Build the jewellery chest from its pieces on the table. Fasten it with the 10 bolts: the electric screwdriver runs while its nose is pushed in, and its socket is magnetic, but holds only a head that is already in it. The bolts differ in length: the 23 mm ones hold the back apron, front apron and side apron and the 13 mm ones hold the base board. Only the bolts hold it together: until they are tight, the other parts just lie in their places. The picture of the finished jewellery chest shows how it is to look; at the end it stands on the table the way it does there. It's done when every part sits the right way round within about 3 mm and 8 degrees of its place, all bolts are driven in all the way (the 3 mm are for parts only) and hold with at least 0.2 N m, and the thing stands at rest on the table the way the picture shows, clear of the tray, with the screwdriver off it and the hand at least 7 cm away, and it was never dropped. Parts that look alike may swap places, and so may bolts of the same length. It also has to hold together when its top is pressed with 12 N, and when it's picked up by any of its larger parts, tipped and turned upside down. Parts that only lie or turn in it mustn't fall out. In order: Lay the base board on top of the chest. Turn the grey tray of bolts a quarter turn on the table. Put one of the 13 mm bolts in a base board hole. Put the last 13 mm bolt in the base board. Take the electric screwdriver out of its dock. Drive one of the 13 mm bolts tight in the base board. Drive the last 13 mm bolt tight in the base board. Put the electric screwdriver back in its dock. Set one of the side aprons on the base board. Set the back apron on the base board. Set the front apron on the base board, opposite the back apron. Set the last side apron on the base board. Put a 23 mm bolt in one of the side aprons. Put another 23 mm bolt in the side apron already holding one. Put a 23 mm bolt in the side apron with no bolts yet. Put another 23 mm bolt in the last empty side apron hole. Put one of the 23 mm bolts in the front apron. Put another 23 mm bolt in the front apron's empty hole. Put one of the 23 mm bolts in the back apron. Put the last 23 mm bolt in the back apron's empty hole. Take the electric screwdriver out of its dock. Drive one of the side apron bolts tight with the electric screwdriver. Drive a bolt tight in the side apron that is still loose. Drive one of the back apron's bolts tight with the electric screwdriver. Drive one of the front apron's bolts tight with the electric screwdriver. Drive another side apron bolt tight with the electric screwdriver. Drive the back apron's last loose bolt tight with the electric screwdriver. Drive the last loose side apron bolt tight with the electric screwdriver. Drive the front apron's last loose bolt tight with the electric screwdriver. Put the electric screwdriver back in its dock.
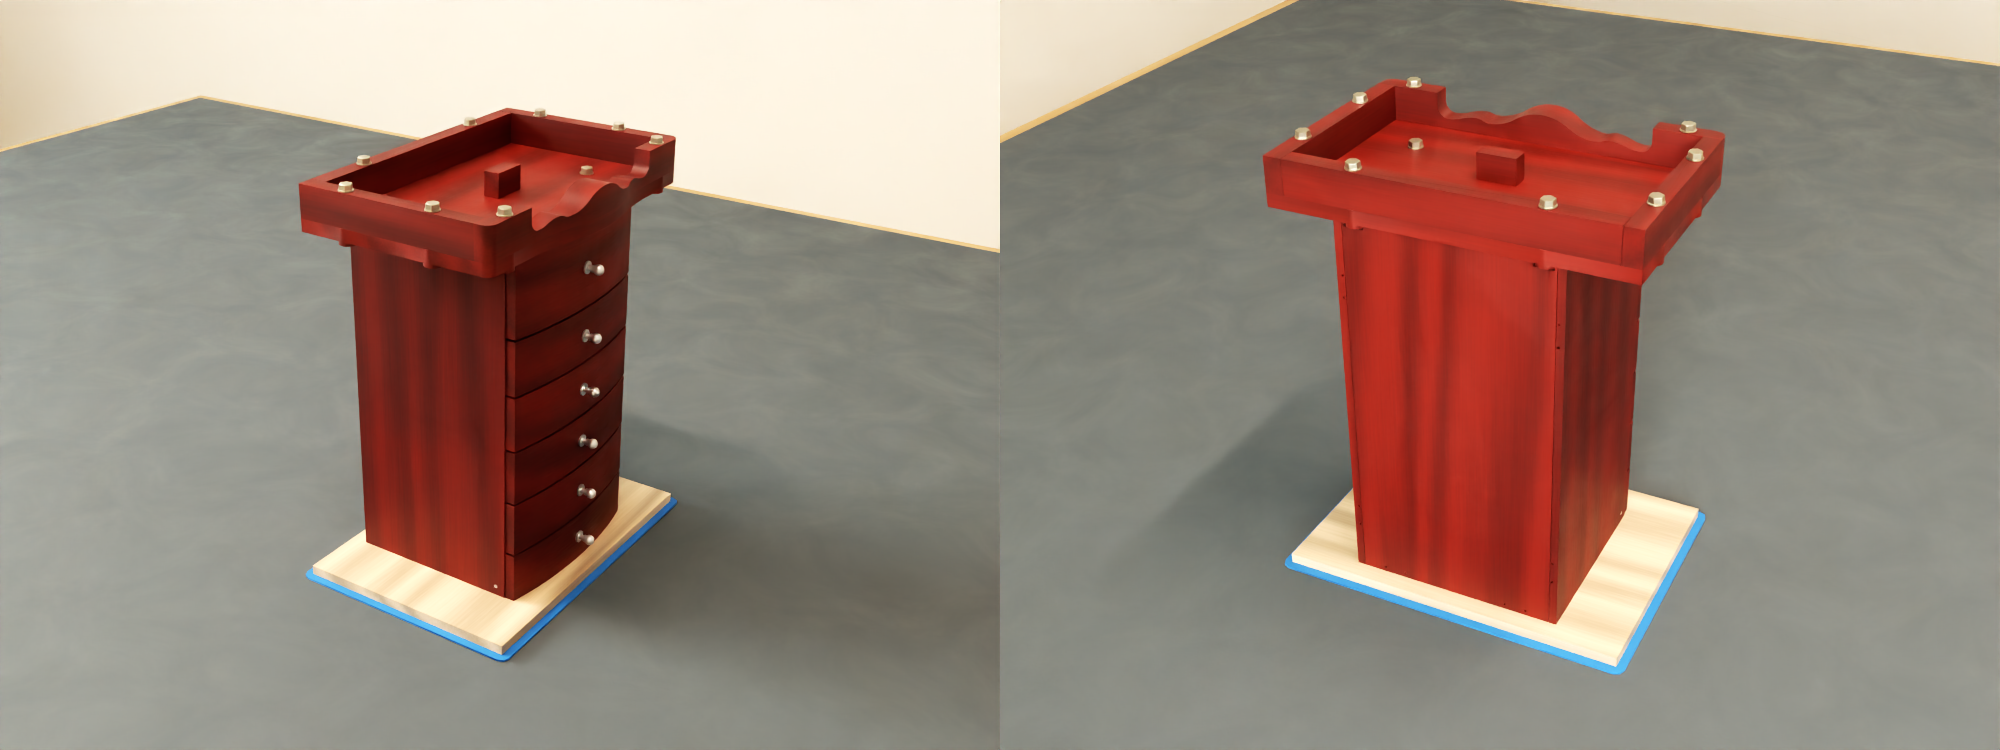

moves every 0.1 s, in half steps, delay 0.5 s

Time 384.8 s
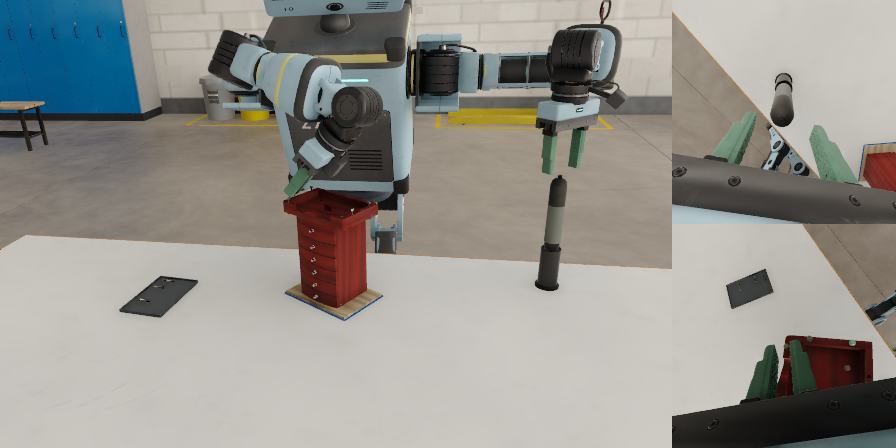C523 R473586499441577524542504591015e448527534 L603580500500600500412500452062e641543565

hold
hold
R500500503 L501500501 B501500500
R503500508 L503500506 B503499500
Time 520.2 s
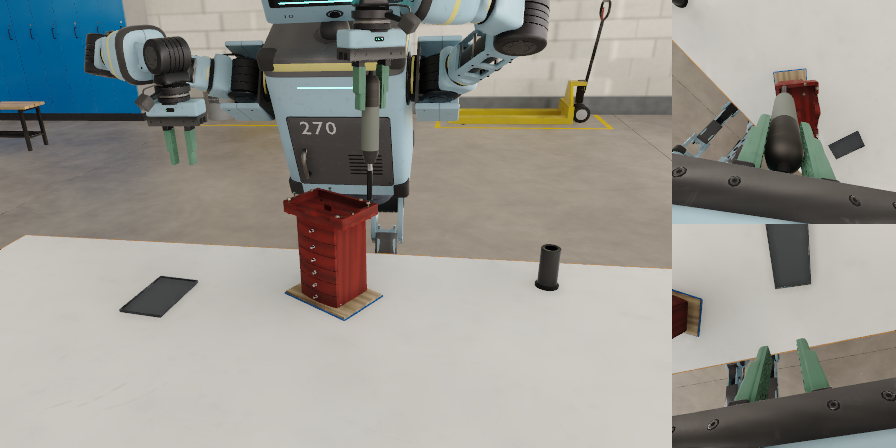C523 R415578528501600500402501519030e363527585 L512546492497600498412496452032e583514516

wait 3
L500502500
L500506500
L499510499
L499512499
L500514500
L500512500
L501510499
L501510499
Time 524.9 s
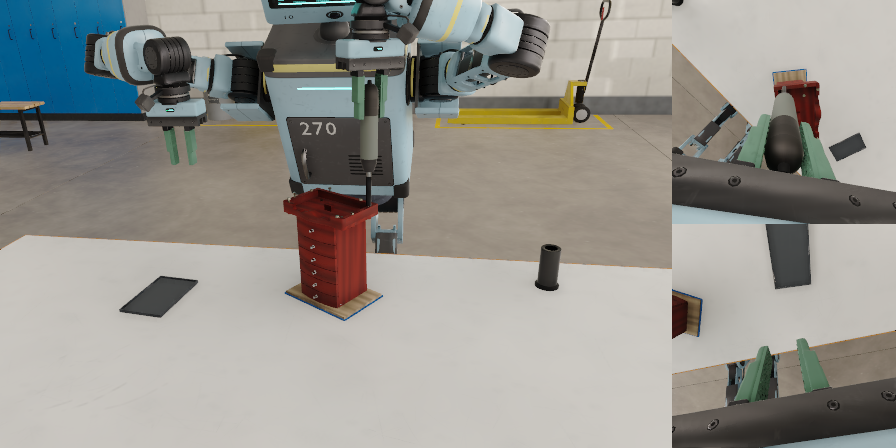C523 R415578528501600500402501519030e363528584 L511550491497600498412496452032e582524512

hold
hold
hold
L500512497
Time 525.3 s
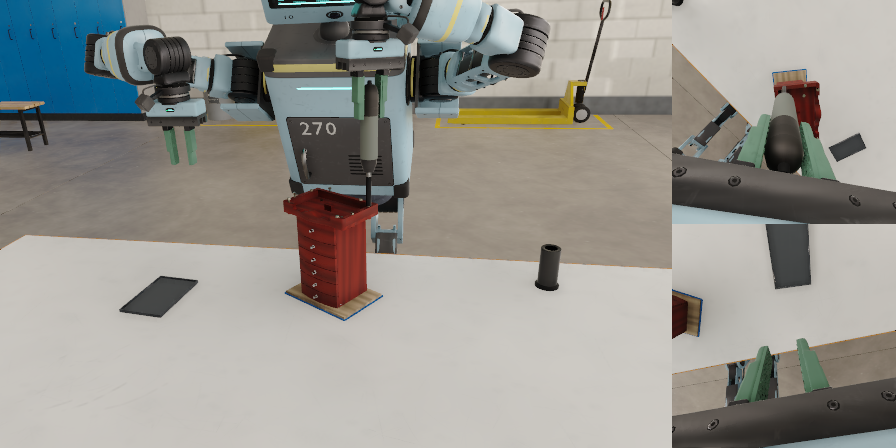C523 R415578528501600500402501519030e363528584 L511550491497600497412496452032e582524512

hold
hold
hold
hold
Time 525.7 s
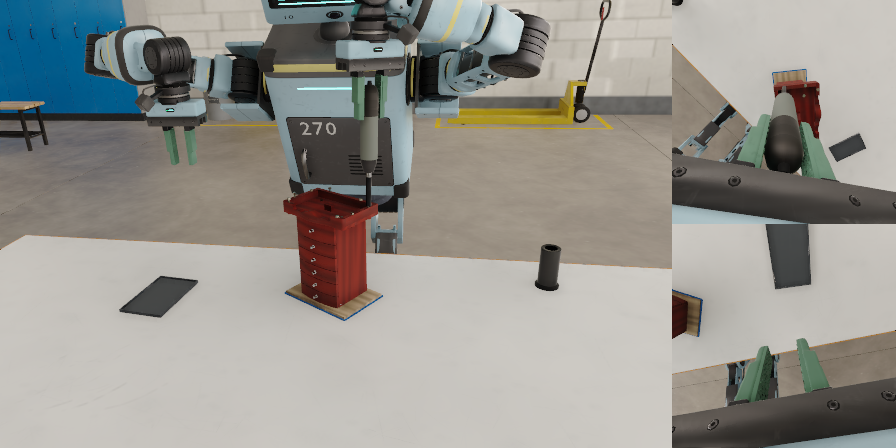C523 R415578528501600500402501519030e363528584 L511550491497600497412496452032e582524512

hold
hold
hold
hold
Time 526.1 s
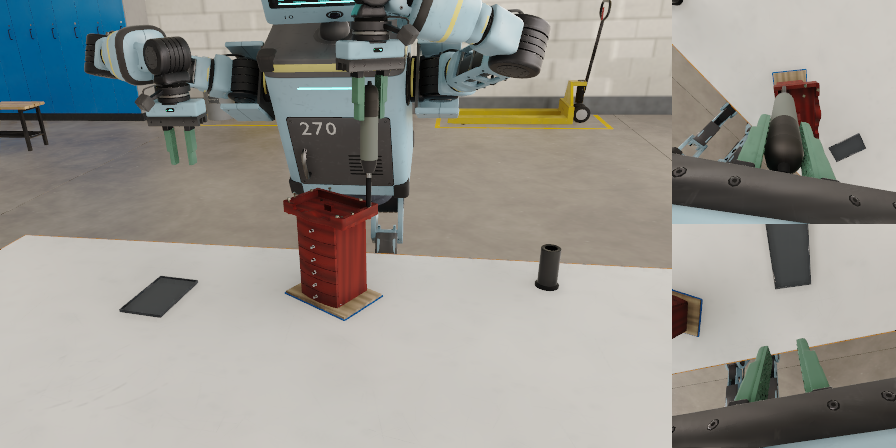C523 R415578528501600500402501519030e363528584 L511550491497600498413496451032e582524512

Re501492501 Le476574476
hold
hold
hold
hold
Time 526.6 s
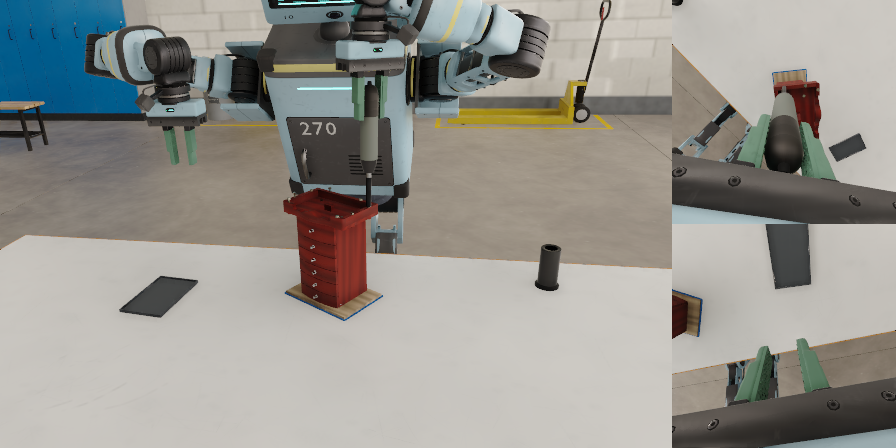C523 R415578528501600500402501519030e363528584 L511550491497600498412496452032e582524512

hold
hold
hold
hold
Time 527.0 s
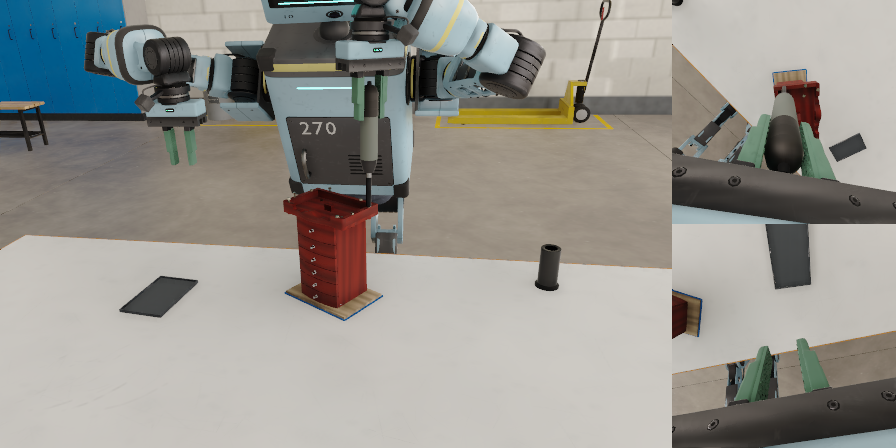C523 R415578528501600500402501519030e363527585 L511550491497600498412496452032e578533509

hold
L500504500e504494501
L500490500e505476507
L499474501e503462508
Re500498500 L495466506e501454511
L487470518e498452514
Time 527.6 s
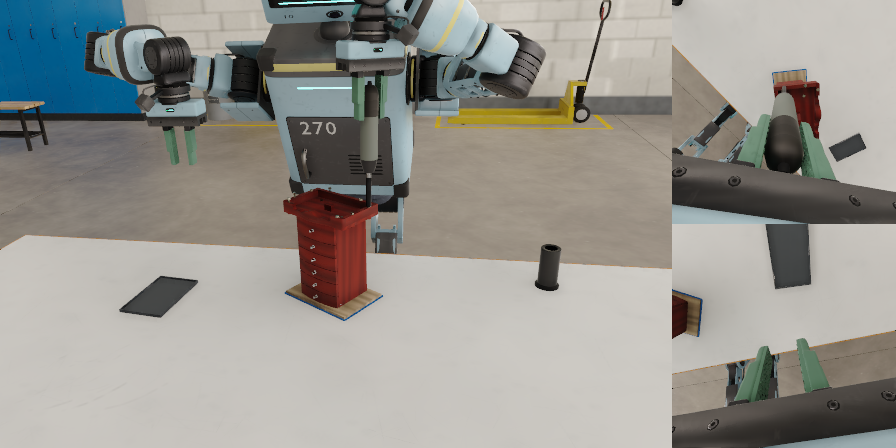C523 R415578528501600500402501519030e363527585 L511550491496600498412496452032e579533509

L476484535e495456514
L462486554e493444520
L454502566e487444521
L453504568
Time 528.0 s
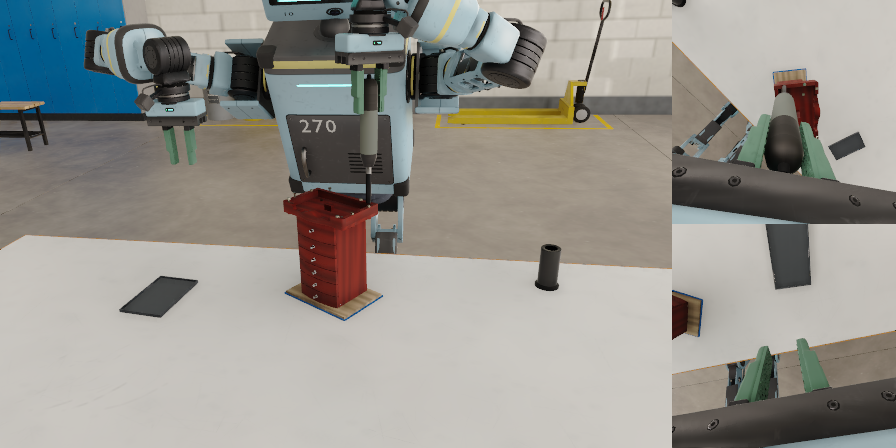C523 R415577527501600499402501519030e363525585 L511546492497600498412496452032e579528510

L452496562e466470507
L460496550
L471488536
L483492522
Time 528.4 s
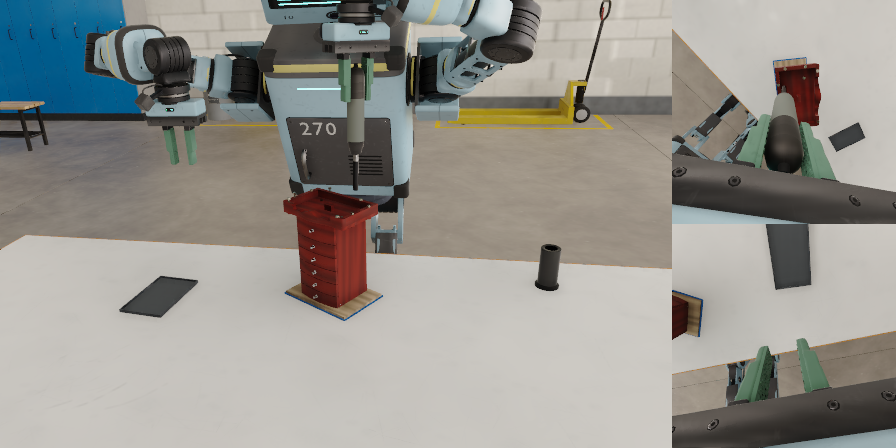C523 R415578528501600500402501519030e363527585 L504544501497600498412496452032e578517514

L493506510
L499516501
L501516499
L503510500
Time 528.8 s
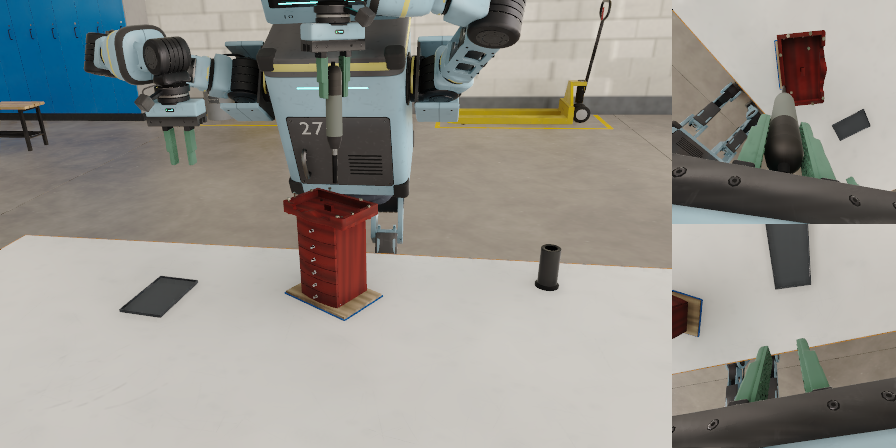C523 R415578528501600500402501519030e363527585 L495543513497600498412496452032e572510516

hold
hold
hold
hold
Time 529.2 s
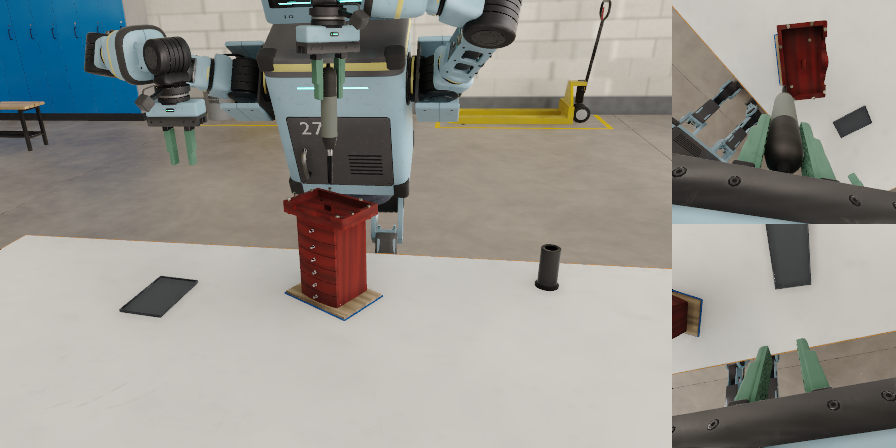C523 R415578528501600500402501519030e363527585 L493545515497600498412496452032e570510515

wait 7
L499500501
L497502500
L499506499
L500510500
L500512500
L500514500
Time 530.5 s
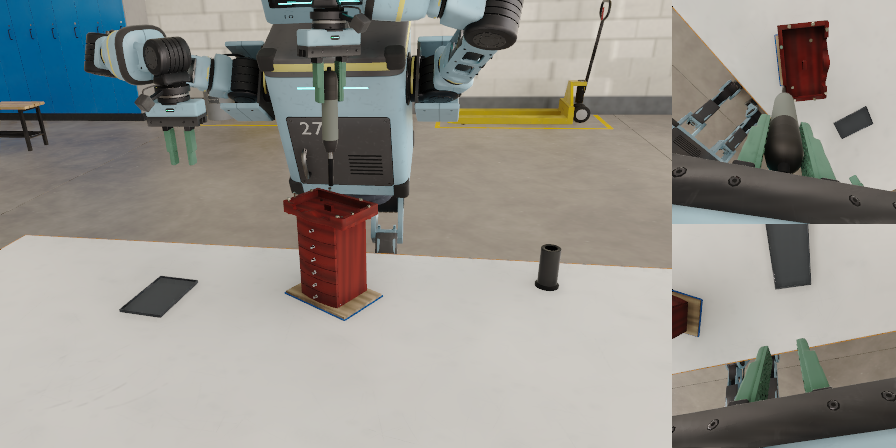C523 R415578528501600500402501519030e363527585 L494546515497600498412496452032e570511515

hold
L501508499
L499510499
hold
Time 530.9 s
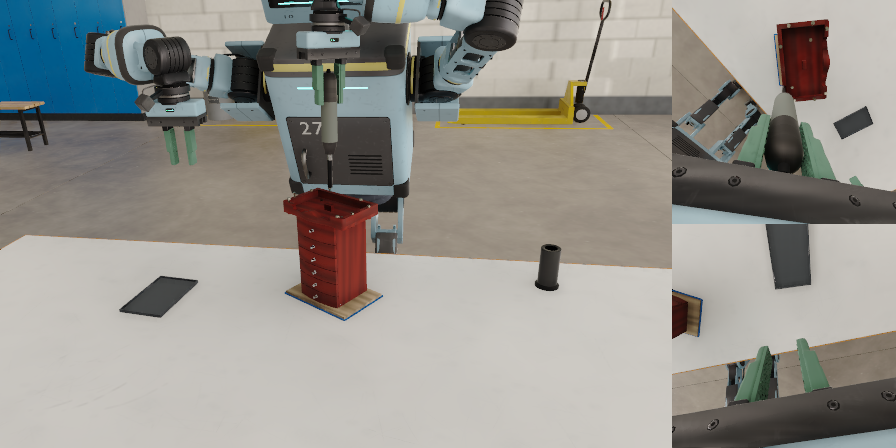C523 R415578528501600500402501519030e363527585 L493548515496600497412496452032e570511515

R500500500 L500510500
L501512499
hold
hold
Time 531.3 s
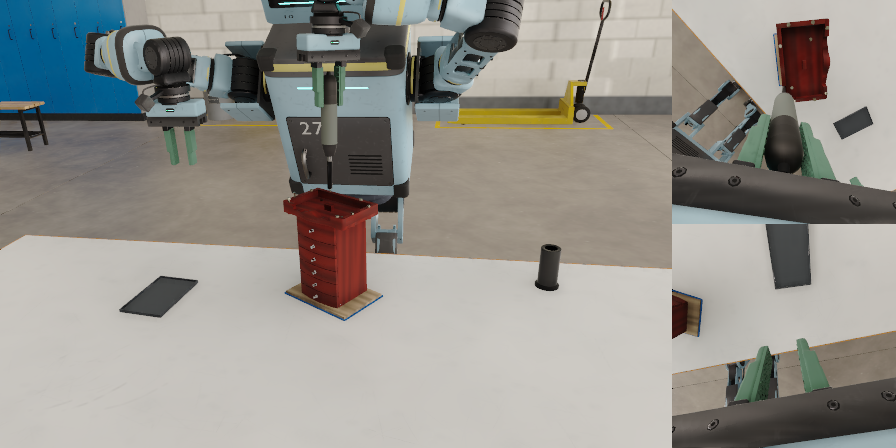C523 R415578528501600500402501519030e363527585 L493548515496600498412495452032e570512515

hold
hold
hold
L500510500
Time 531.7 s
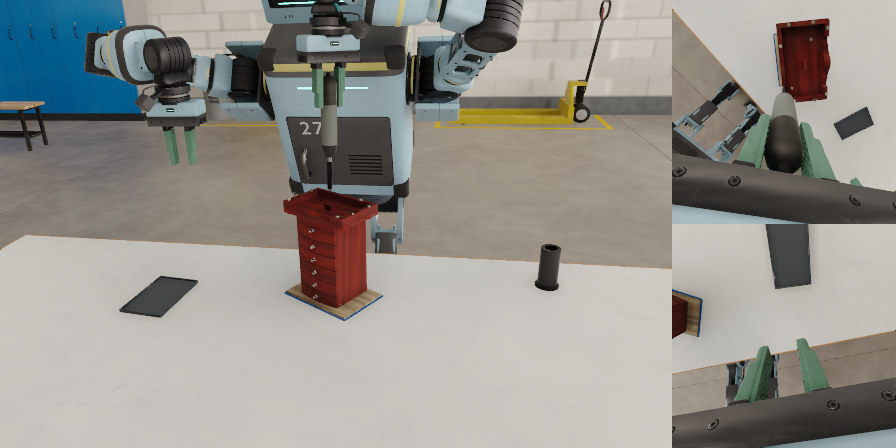C523 R415578528501600500402501519030e363527585 L493549515496600497412495452032e570512515

Le480570468
hold
L498512496
hold
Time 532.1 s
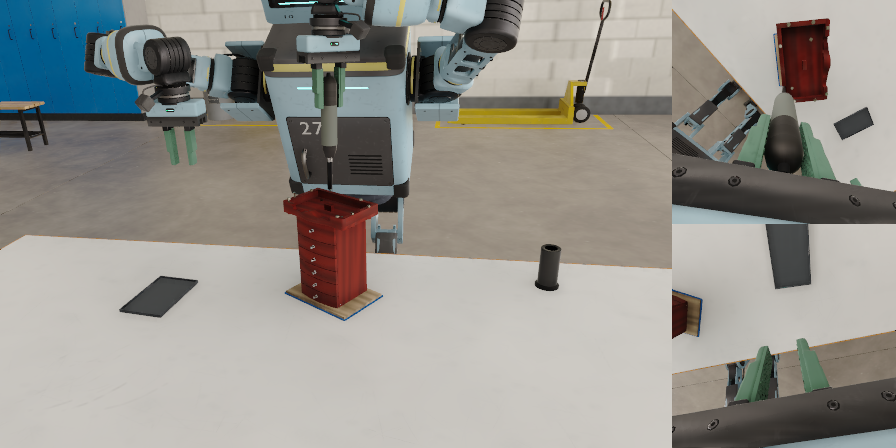C523 R415578528501600500402501519030e363527585 L493549515496600497412495452032e570512514

L499512499
L499510499
hold
hold
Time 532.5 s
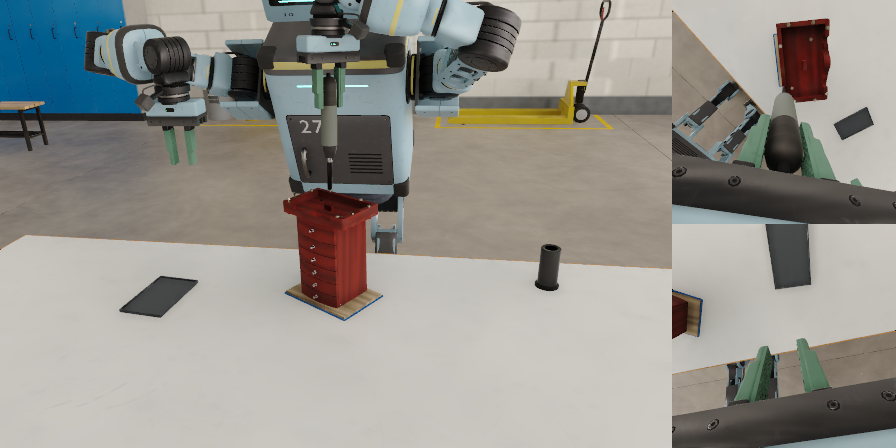C523 R415578528501600500402501519030e363526585 L493549515496600498412496452032e568520511

L499510499
hold
L500510497
hold
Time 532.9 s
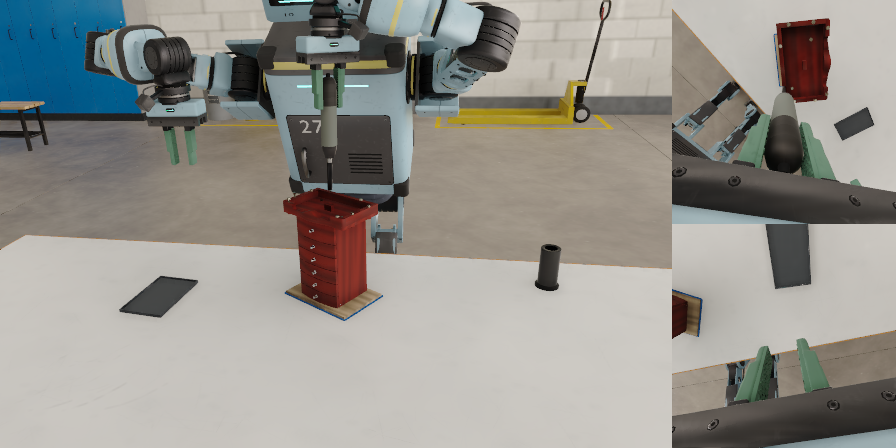C523 R415578528501600500402501519030e363526585 L493549515497600498412496452032e567520511

L499512499
hold
L499510499
hold
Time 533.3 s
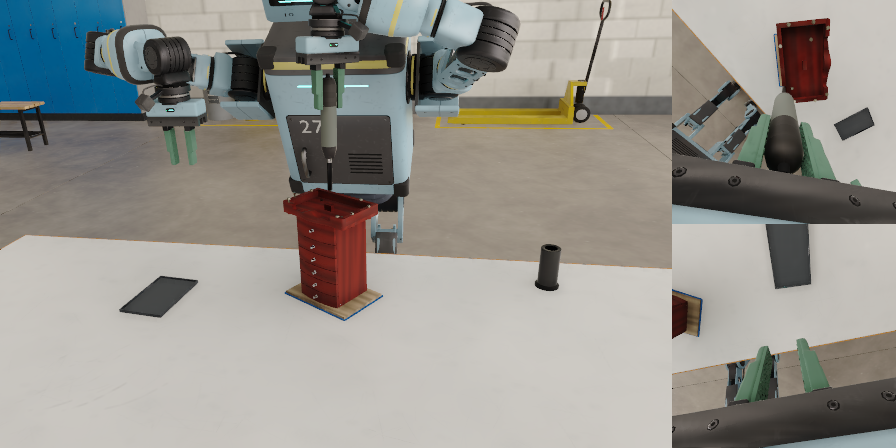C523 R415578528501600500402501519030e363526585 L493549515497600498412496452032e567521511

hold
L501510499
hold
L499512499
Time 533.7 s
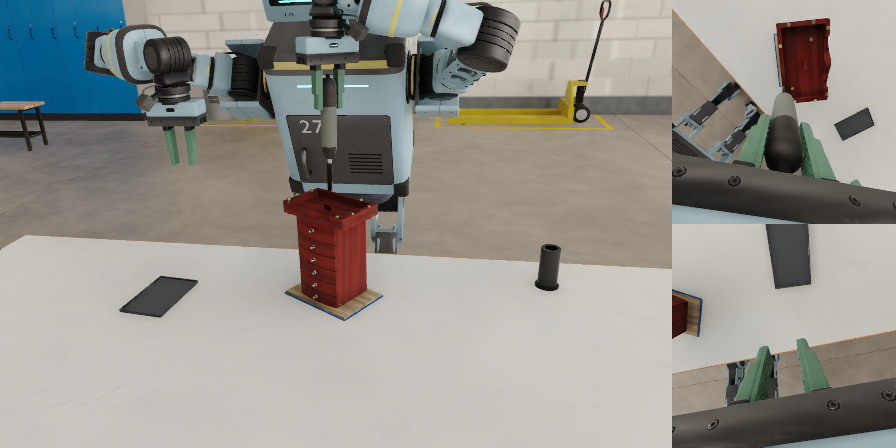C523 R415578528501600500402501519030e363526585 L493550515497600498412496452032e567521511

hold
hold
hold
hold
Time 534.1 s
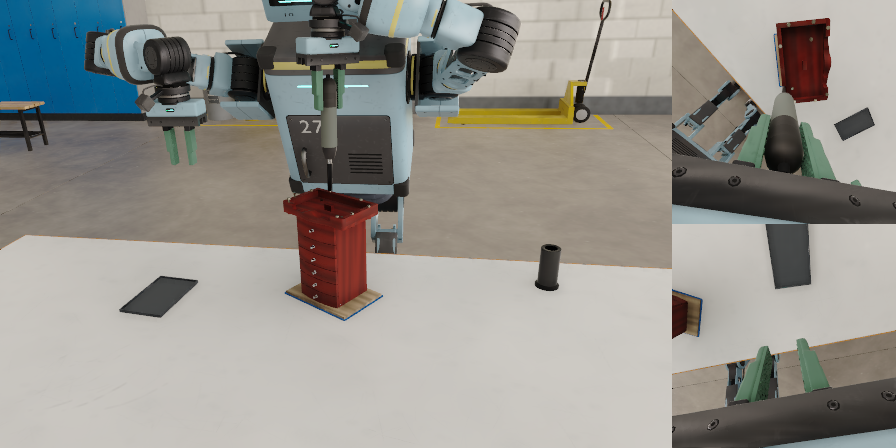C523 R415578528501600500402501519030e363526585 L493550515496600498412496452032e567521511

hold
hold
hold
hold
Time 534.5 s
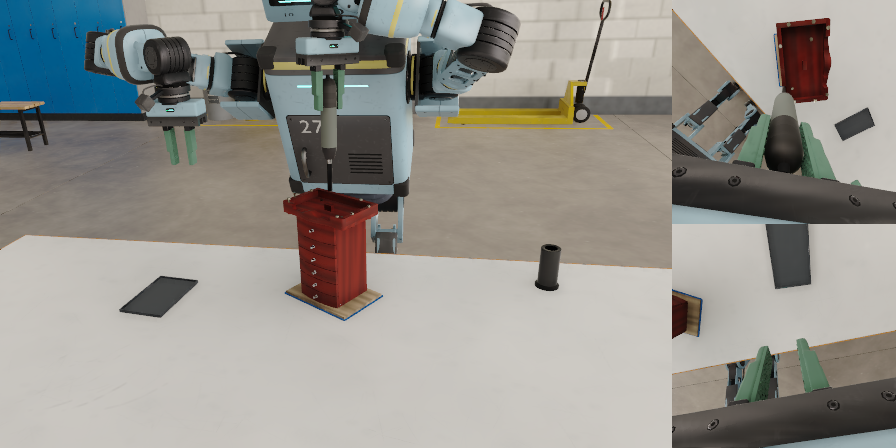C523 R415578528501600500402501519030e363526585 L493550515497600498412496452032e567521511

hold
L500512497
hold
hold
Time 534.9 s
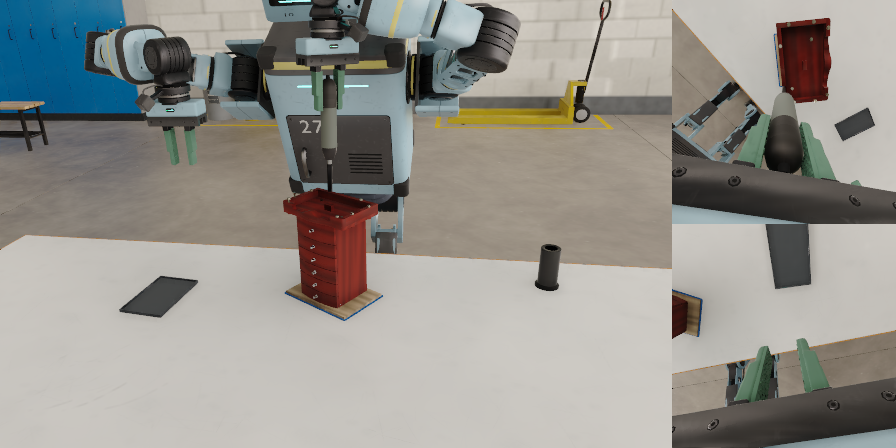C523 R415578528501600500402501519030e363526585 L493550515497600498412496452032e567521510

hold
hold
hold
hold
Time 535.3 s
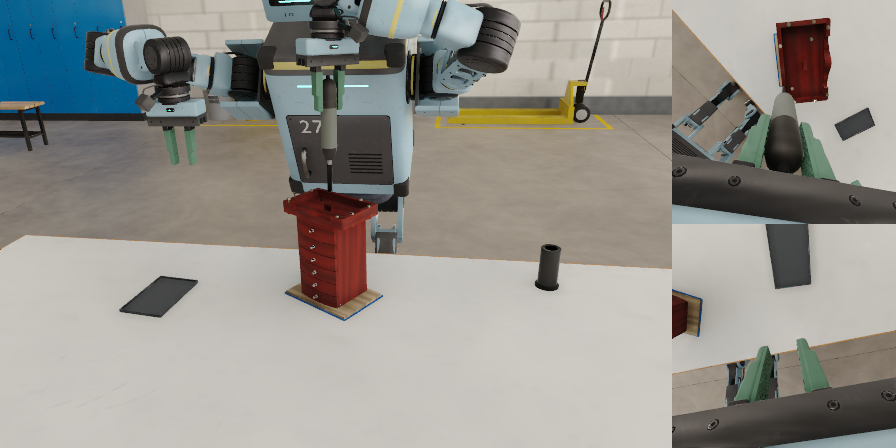C523 R415578528501600500402501519030e363526585 L493550515497600498412496452032e567521510

Le465586476
hold
L500510497
hold
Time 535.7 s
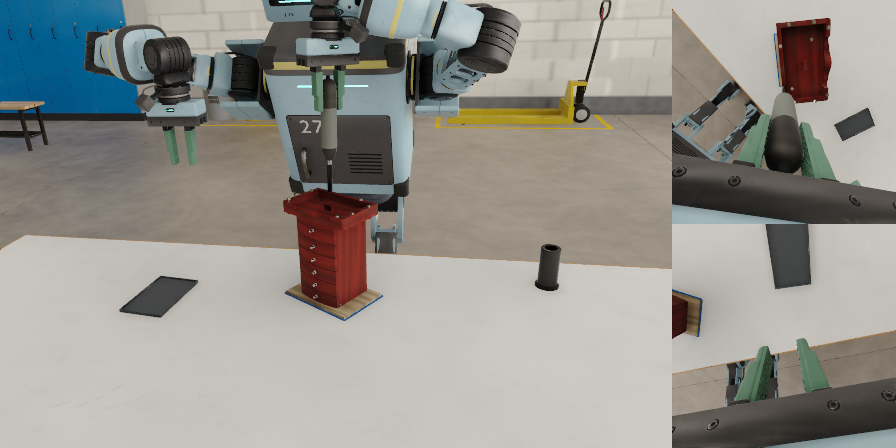C523 R415578528501600500402501519030e363526585 L493550515497600498412496452032e567521510

hold
hold
hold
hold
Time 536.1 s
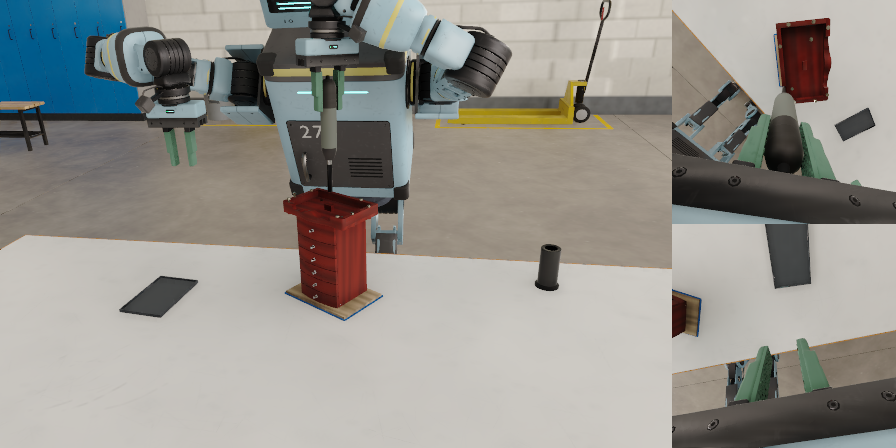C523 R415578528501600500402501519030e363529584 L493550515497600498412496452032e562531508

hold
hold
L499500499e504492501
Re500500500 L501484499e509470508
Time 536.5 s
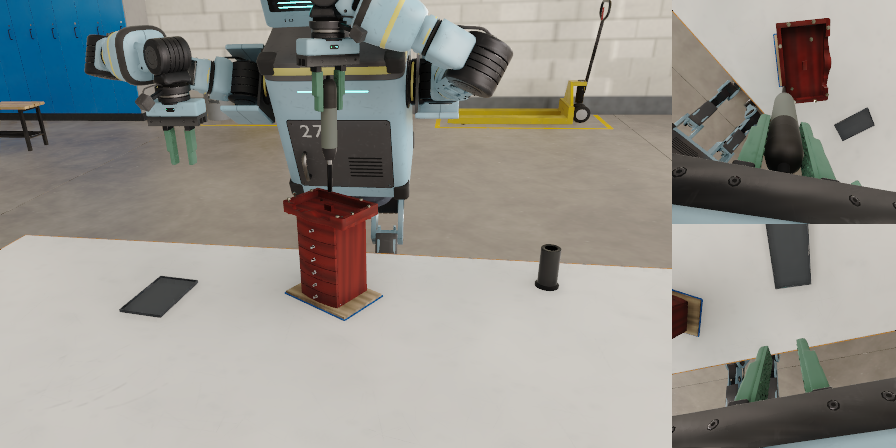C523 R415578528501600500402501519030e363528584 L493550515497600497412496452032e563531508

L498474496e511458512
L494466492e504454514
L475466486e488446519
L454486480e471450520
L437492481e456452522
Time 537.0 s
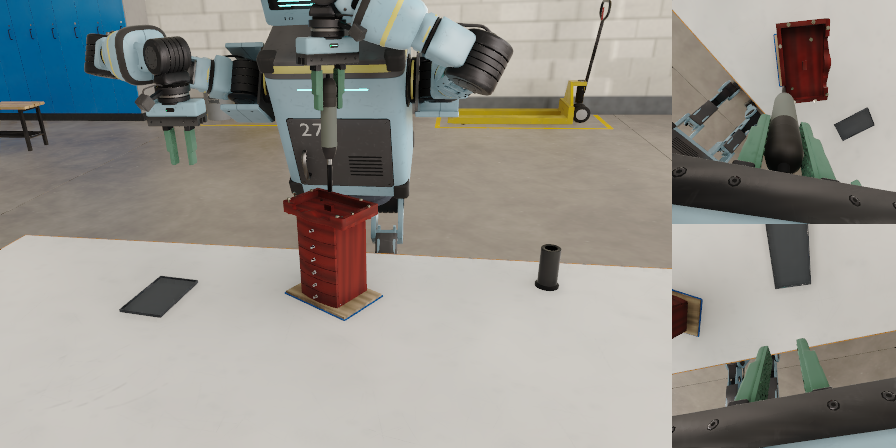C523 R415578528501600500402501519030e363528585 L493549515497600498412496452032e563530508

L430484488e446448527
L446496492e456468519
L467508495
L487514496
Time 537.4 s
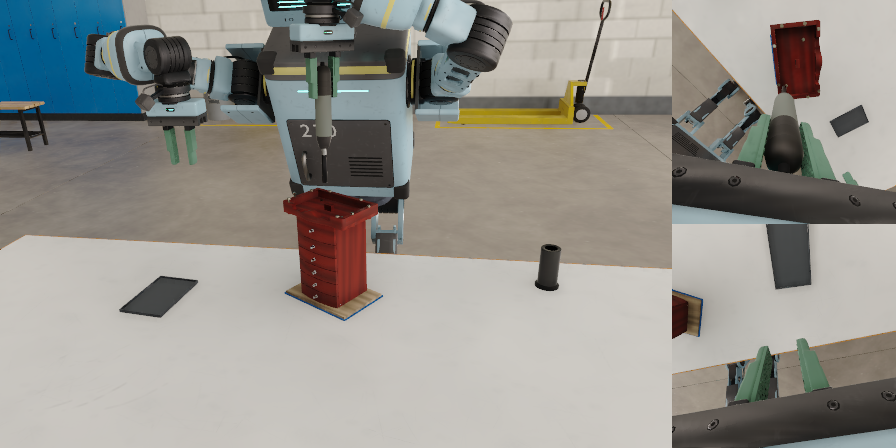C523 R415579528501600500402501519030e363528584 L489544512497600498412496452032e563520511

L499514499
L500506500
hold
hold
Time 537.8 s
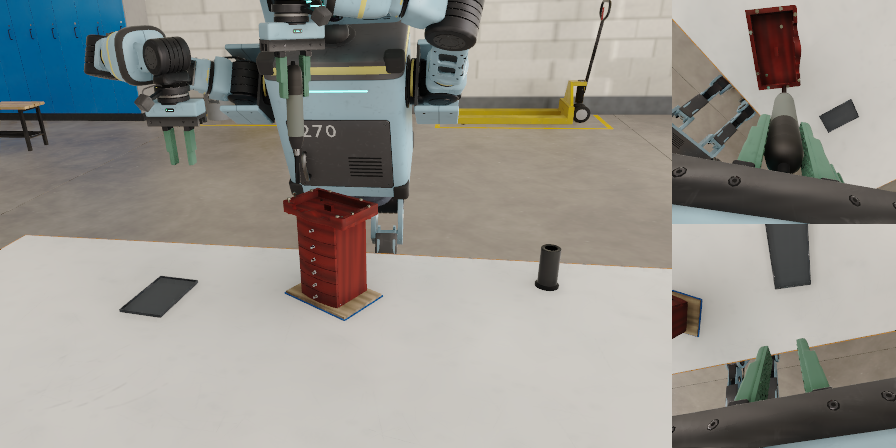C523 R415578528501600500402501519030e363528584 L476543509497600498412496452032e552511516

hold
hold
hold
hold
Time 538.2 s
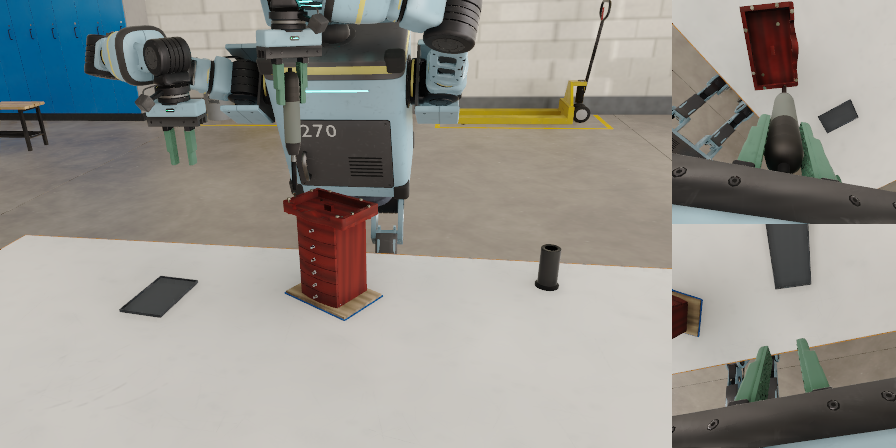C523 R415578528501600500402501519030e363528584 L475546509497600498412496452032e551512515

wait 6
L503502500
L504508498
L501512499
L499512499
L500512500
L500514500
hold
